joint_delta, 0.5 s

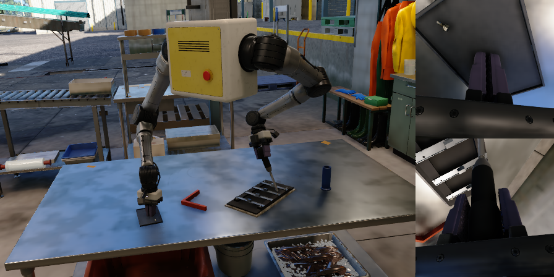R joints 69 2 -126 95 85 -80 101, 280 -28 197, -26 -43 -87, 4 -90 43, 34. L joints -4 39 -118 92 -23 -58 -33, -176 234 16, -5 -2 -100, -37 93 0, 4. Torso joints 582. Base. Camera -1060 -1007 819, 68 67 -31, 69 -72 -5

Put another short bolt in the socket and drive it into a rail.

R501500500500501499500466 L501499501497501502500497
